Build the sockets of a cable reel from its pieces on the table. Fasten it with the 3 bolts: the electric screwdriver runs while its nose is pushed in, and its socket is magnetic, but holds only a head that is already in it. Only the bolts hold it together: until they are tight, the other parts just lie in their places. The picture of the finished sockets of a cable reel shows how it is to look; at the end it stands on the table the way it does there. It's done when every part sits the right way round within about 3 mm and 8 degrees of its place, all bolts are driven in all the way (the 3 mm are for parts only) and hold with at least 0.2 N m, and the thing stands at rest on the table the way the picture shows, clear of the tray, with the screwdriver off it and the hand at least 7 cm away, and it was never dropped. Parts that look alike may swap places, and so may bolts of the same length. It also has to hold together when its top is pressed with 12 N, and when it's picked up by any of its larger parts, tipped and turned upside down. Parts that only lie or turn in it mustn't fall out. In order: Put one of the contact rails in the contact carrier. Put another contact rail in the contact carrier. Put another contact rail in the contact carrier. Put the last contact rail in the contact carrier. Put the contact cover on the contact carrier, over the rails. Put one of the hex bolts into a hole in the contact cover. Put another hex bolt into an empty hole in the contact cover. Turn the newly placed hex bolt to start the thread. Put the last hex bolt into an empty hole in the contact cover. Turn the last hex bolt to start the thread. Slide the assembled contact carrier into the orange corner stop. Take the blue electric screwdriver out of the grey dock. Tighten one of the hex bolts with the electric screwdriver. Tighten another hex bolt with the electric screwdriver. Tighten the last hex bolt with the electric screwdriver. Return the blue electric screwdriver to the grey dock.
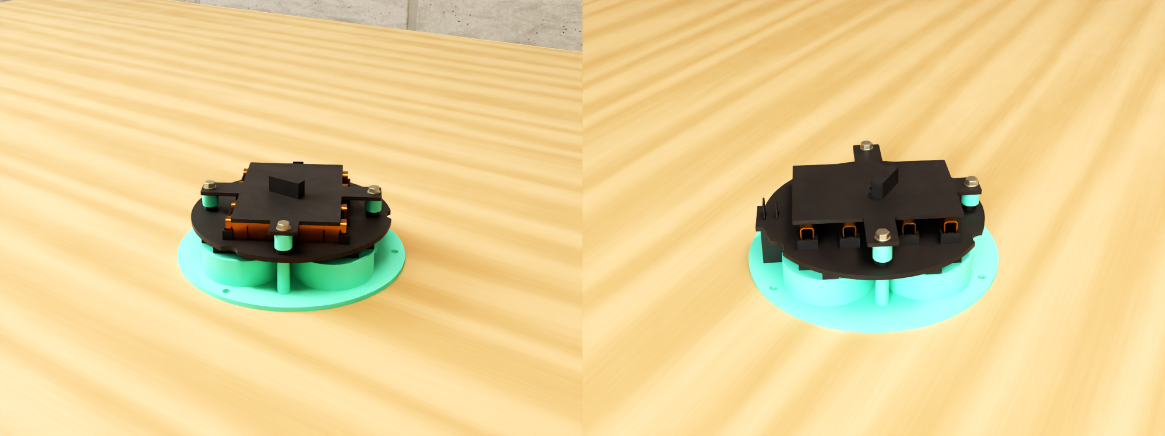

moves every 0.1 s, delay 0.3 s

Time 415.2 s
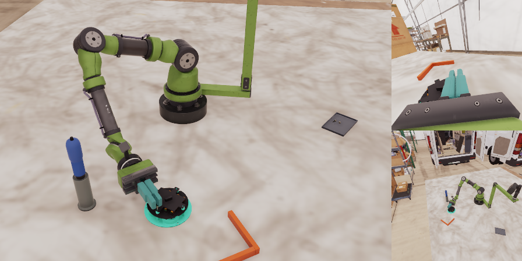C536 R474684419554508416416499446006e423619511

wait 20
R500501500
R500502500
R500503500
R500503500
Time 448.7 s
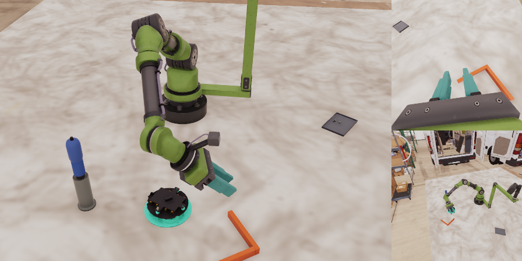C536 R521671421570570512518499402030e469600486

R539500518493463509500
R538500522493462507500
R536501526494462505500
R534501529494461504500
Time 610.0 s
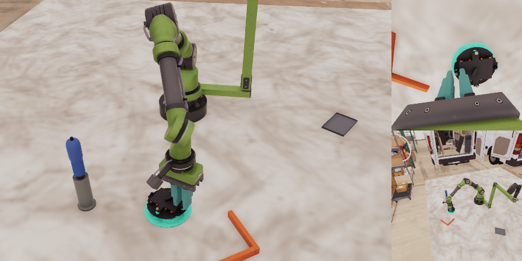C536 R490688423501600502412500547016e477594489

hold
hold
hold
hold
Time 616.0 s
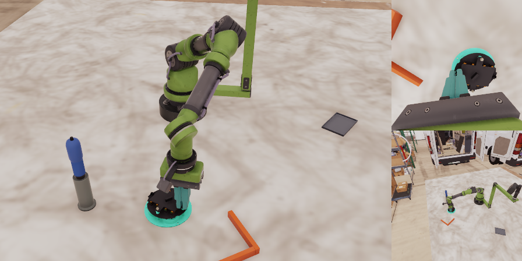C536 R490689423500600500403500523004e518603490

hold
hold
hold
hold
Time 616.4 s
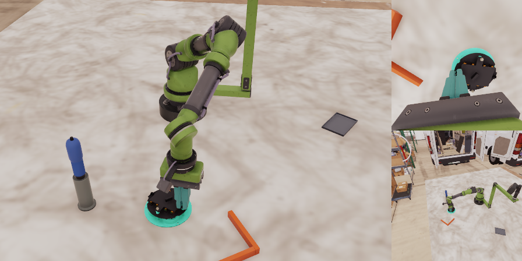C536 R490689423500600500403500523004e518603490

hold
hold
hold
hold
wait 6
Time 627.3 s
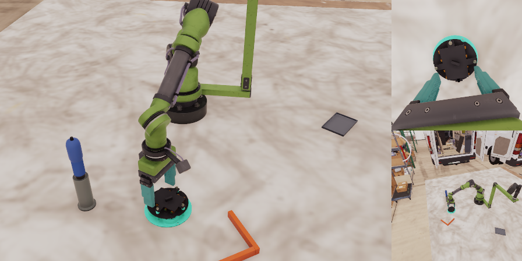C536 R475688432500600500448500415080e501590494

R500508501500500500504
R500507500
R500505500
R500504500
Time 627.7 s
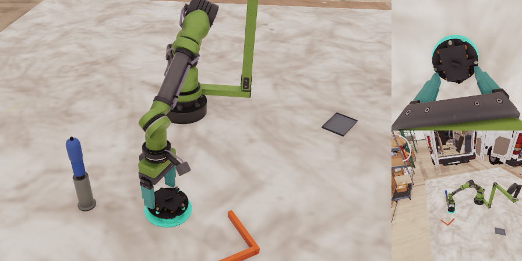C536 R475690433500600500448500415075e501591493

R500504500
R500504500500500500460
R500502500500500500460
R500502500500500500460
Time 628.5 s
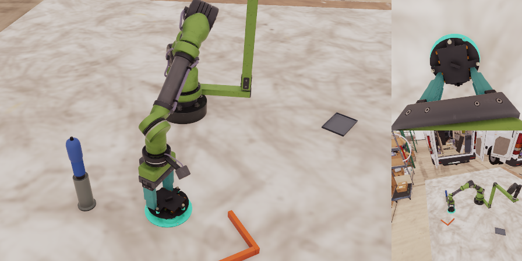C536 R474693433500600500448500415063e501592492

R501502500500500500500
hold
hold
hold
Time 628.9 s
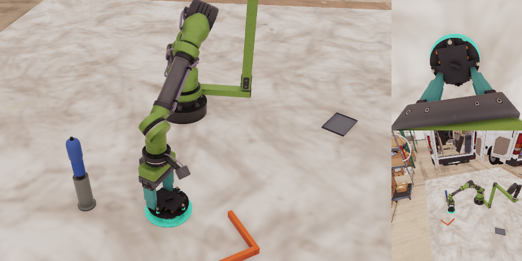C536 R474693433500600500448500414062e501592492

hold
hold
hold
hold
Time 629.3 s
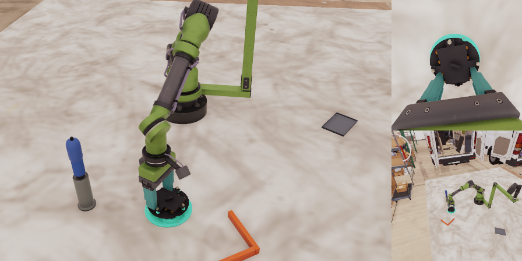C536 R474693433500600500448500414062e501592492

hold
hold
hold
hold
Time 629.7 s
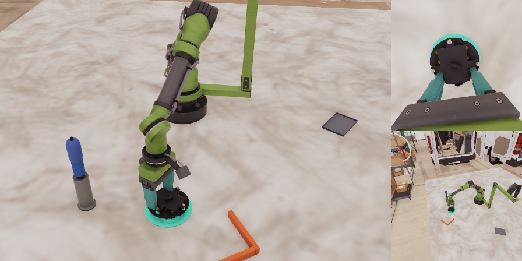C536 R474693433500600500448500414062e501592492

hold
hold
hold
hold
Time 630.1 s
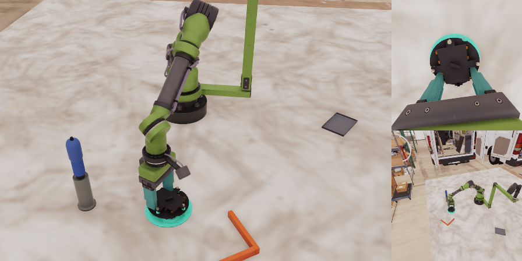C536 R475693433500600500448500414062e501592492

hold
hold
hold
R501500500
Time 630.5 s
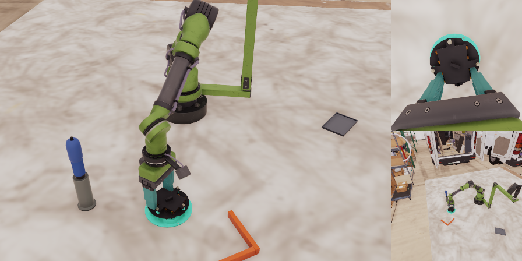C536 R475693433500600500448500414062e501592492

R501495499
R504491498500504500500
R512491492500514500500
R522494486500524500500
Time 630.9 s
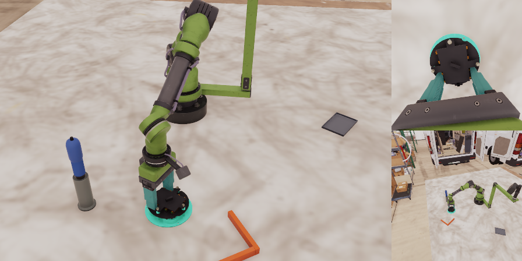C536 R475693433500600500448500414062e501592492

R530497481500532500500
R535498478499538500500
R537499476499541500500
R537498476499542499500
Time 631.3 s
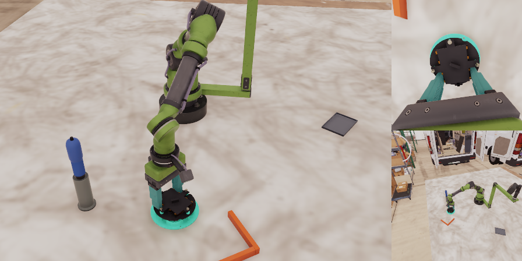C536 R480690430500600500433500426062e505594492

R536499477500541499500
R535499478500539500500
R530499481500533500500
R524500485499526500500
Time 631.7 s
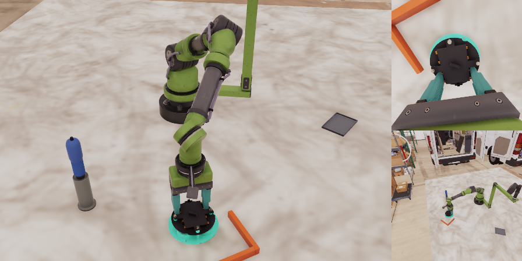C536 R495689420500600500403500476062e516603489

R514504490499516500500
R506507495499508500500
R501505498
hold
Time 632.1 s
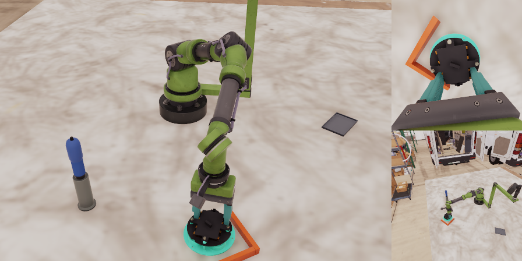C536 R508689412500600500403500524062e522612486

hold
R499499500500500500500
hold
hold
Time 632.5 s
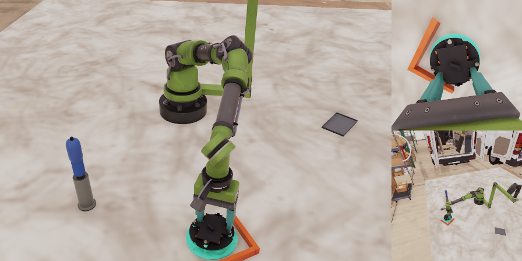C536 R510691410500600499405500531062e523615485

hold
hold
hold
hold
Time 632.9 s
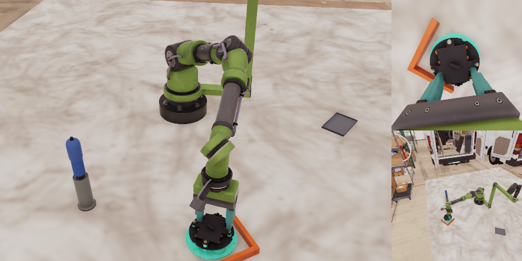C536 R509691410500600499405500531062e523615485

hold
hold
hold
hold
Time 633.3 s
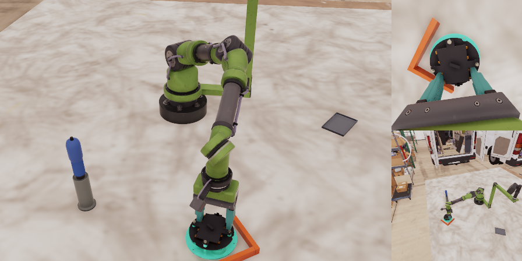C536 R509691410500600499405500531062e523615485

R501500500
R502501499
R503501499
R504502498
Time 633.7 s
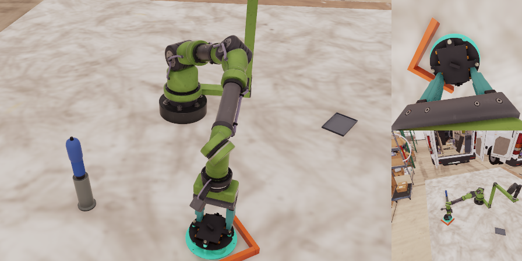C536 R509691410500600499405500531062e523615485

R505502498
R504502498
R503501499
R503500499
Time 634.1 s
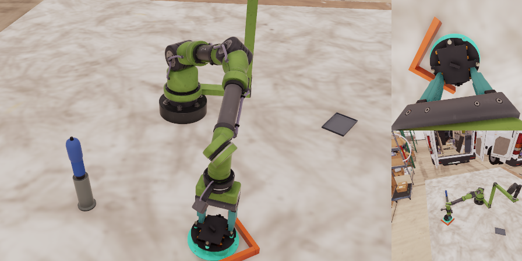C536 R511692410500600499405500531062e523616485

R503500499
R503500499
R502501499
hold
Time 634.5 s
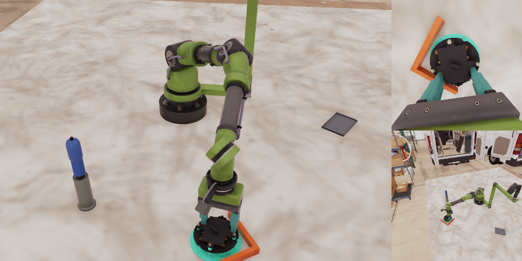C536 R512693409500600499405500531062e523617484

hold
hold
hold
Re496497499
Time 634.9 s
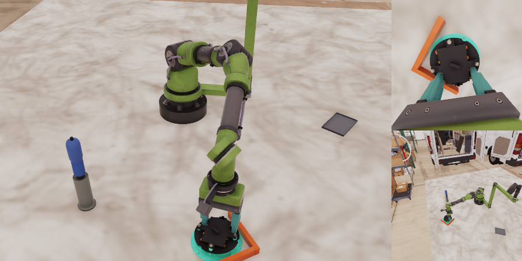C536 R512693409499600499405500531062e523617484

hold
hold
hold
hold
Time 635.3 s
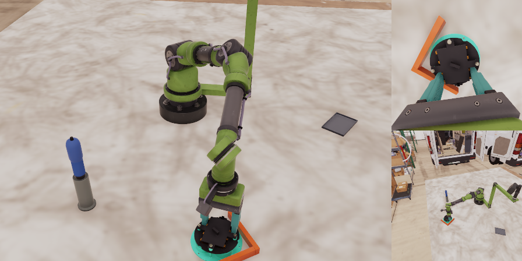C536 R512693409499600499405500531062e523617484

hold
hold
hold
hold
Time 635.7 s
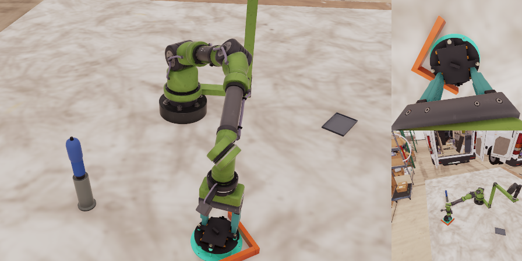C536 R512693409499600499405500531062e522617484

hold
hold
hold
hold
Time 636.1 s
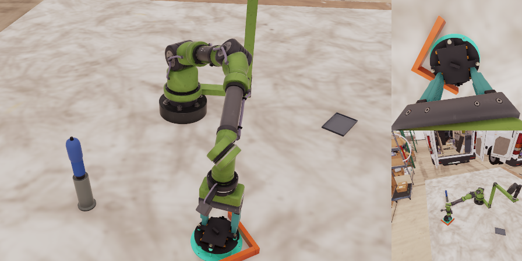C536 R512693409499600499405500531062e522617484

hold
hold
hold
hold
hold
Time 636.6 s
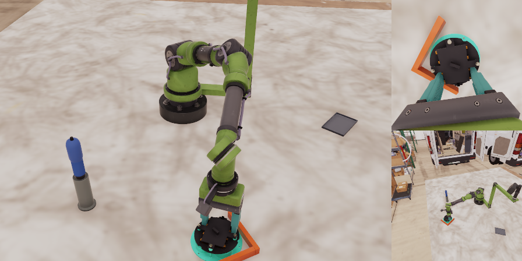C536 R513693409499600499405500531062e522617484

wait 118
R502501500500500500514
R502501500500500500511
hold
hold
hold
hold
R500498500
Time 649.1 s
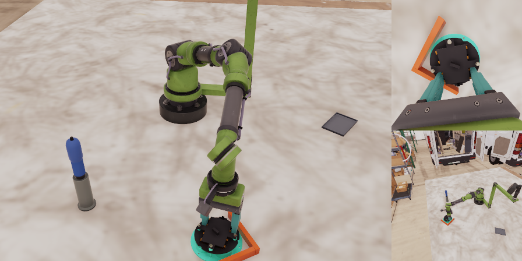C536 R513693409499600499405500531069e522617484

R500492500
R498483500500499500500
R493475501501496500500
R484471503502492499500
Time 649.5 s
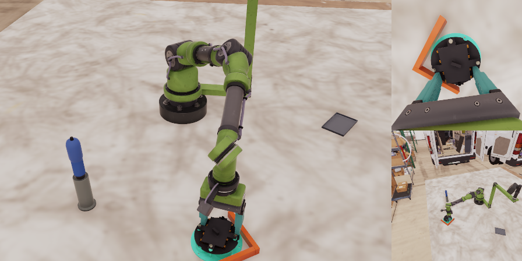C536 R513692409500600499405500531073e523617484

R472472506503485499500
R462474508505479499500
R457477510506476500500
R456479510506475500500
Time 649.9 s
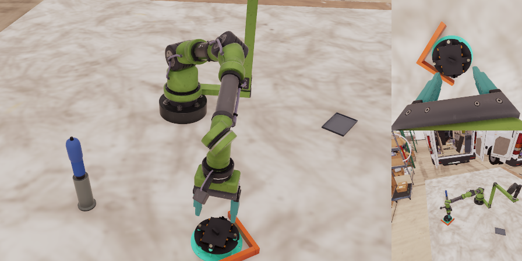C536 R510683409500600500403500525073e520612485

R455480511506475500500
R455480511506475501500
R455480511506475502500
R456480510505475502500
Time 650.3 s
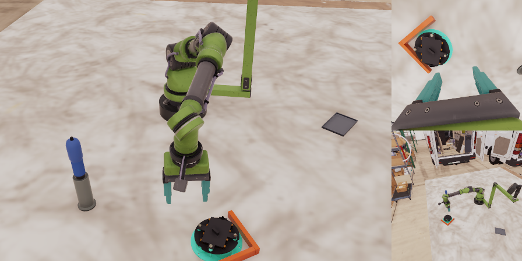C536 R490672414499600509401500488073e509605484

R455481510505475503500
R455480510505474503500
R455479510505474504500
R455479510504475504500
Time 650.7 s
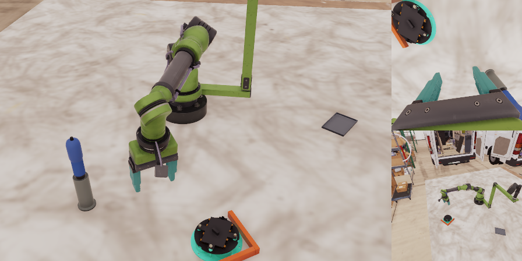C536 R471663419492598515412500453073e499602484

R455480509504475504500
R459486509504478504500
R467496509502484504500
R472504510501491502500
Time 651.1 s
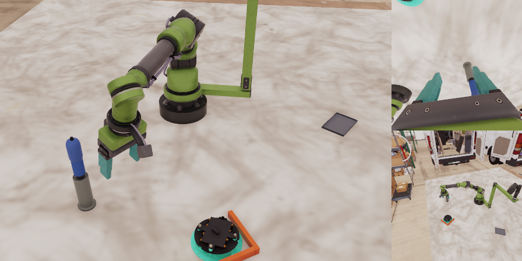C536 R452654423480597517435500424073e492598485

R475506512500496501500
R475506513
R476504513
R479504513
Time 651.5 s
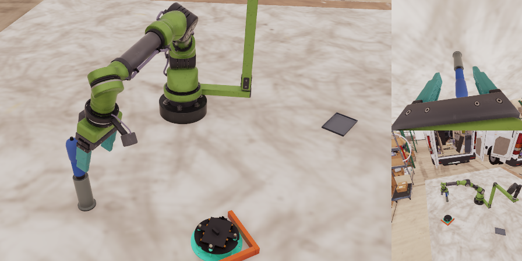C536 R437653427473595515453500412073e488594488

R484503510
R489502506
hold
hold
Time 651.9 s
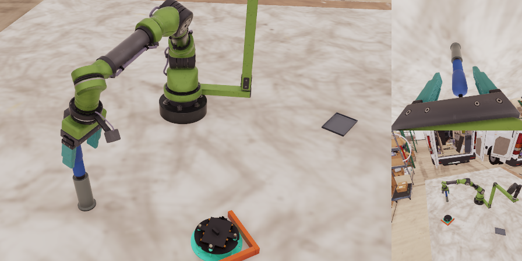C536 R428655433473595514453500412073e484592490

hold
hold
hold
hold
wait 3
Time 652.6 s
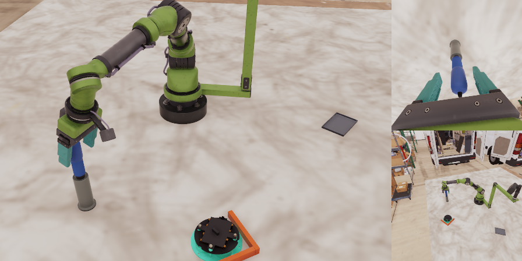C536 R426655434473595514453500412073e483592490

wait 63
R500500500500500500478
R498500500
R496501501
R496501501500500499500
R496501501
R496501501499500499500
R496501501499500499460
R497501501500500500460
